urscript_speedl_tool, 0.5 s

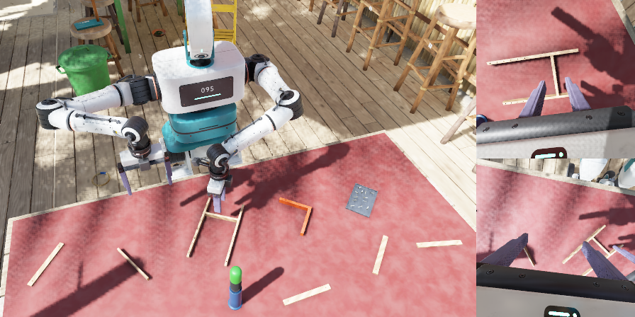R -290 968 801, 0 100 0, 94 0 34, 128. L -53 1093 821, 0 100 0, 24 0 97, 46. Base. Camera 1186, 1 72 69, 100 -1 0

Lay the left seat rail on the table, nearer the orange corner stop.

speedl(in_tool([0.000, 0.000, 0.000, 0.00, 0.00, 0.00]), a=5) # right
rq_move(0) # right
speedl(in_tool([-0.005, -0.002, 0.060, 0.02, 0.00, 0.02]), a=5) # left
rq_move(163) # left
set_base([0.000, 0.000, 0.000])
